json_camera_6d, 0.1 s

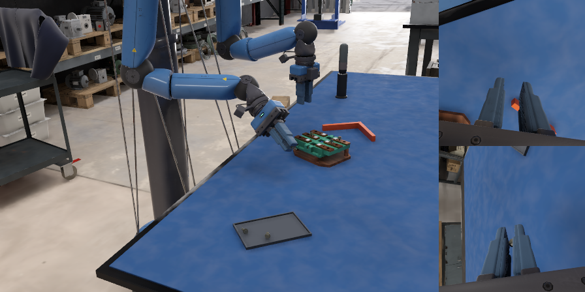R 184 -4 1170, 48 73 -49, -55 68 48, 10. L 289 -159 1514, 5 92 39, 82 -26 51, 22. Base. Camera 559, -6 -92 -39
{"right": {"position": [0.184, -0.004, 1.170], "rotation": [-0.683, -0.037, -0.730, -0.552, 0.680, 0.482], "gripper": 0.010}, "left": {"position": [0.289, -0.159, 1.514], "rotation": [-0.568, -0.292, 0.770, 0.822, -0.260, 0.507], "gripper": 0.022}, "base": [0.000, 0.000, 0.000]}

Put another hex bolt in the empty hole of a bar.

{"right": {"position": [0.199, -0.018, 1.201], "rotation": [-0.478, -0.198, -0.856, -0.653, 0.732, 0.195], "gripper": 0.000}, "left": {"position": [0.289, -0.159, 1.514], "rotation": [-0.568, -0.292, 0.770, 0.822, -0.260, 0.507], "gripper": 0.022}, "base": [0.000, 0.000, 0.000]}
